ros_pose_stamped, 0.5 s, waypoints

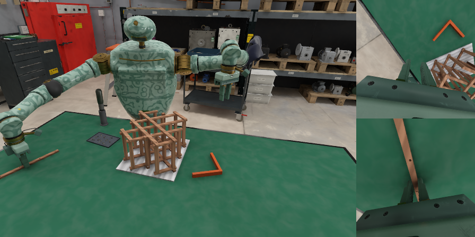R 620 -470 13, 0 0 -100, 62 79 0, 13. L 438 421 270, 0 0 -100, 57 -82 0, 26. Base. Camera 1336 189 628, -88 2 -47, 1 100 2
right_pose: {position: {x: 0.6203, y: -0.4704, z: 0.0133}, orientation: {x: -0.327, y: -0.945, z: 0.002, w: 0.001}}
right_gripper: {position: 0.0133}
left_pose: {position: {x: 0.4383, y: 0.4209, z: 0.2697}, orientation: {x: 0.955, y: 0.297, z: 0.000, w: 0.000}}
left_gripper: {position: 0.0263}
base: {forward: 0.0000, left: 0.0000, turn_left: 0.000}

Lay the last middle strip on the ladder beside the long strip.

right_pose: {position: {x: 0.6201, y: -0.4677, z: 0.0710}, orientation: {x: -0.325, y: -0.946, z: -0.003, w: 0.002}}
right_gripper: {position: 0.0005}
left_pose: {position: {x: 0.4602, y: 0.3941, z: 0.2774}, orientation: {x: 0.960, y: 0.270, z: -0.019, w: 0.069}}
left_gripper: {position: 0.0313}
